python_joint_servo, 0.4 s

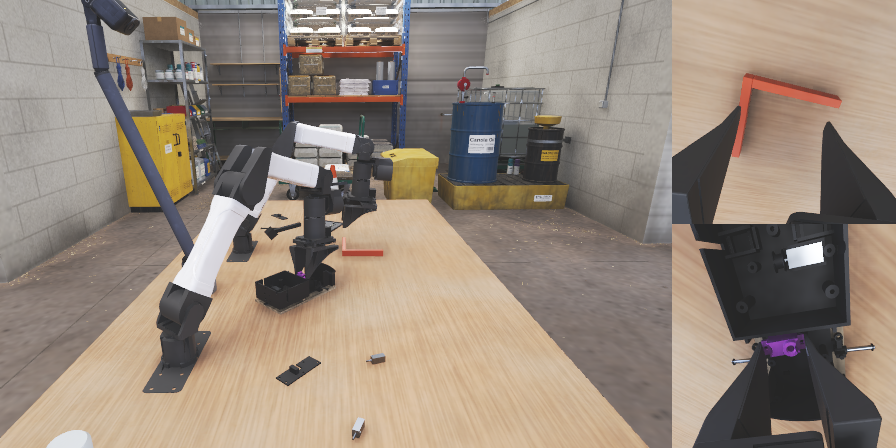R joints 53 38 71 79 94 7, 283 -19 58, -1 -15 -99, -72 68 -9, 36. L joints 1 29 72 83 90 3, 399 292 105, -8 0 -100, -3 100 1, 75. Camera 368 -1014 498, 0 96 -30, 100 -1 -1
right.servo_j([0.923, 0.656, 1.234, 1.378, 1.649, 0.119])
right.gripper.move(0.036)
left.servo_j([0.018, 0.514, 1.258, 1.448, 1.573, 0.047])
left.gripper.move(0.075)

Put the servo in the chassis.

right.servo_j([0.922, 0.661, 1.232, 1.381, 1.636, 0.119])
right.gripper.move(0.032)
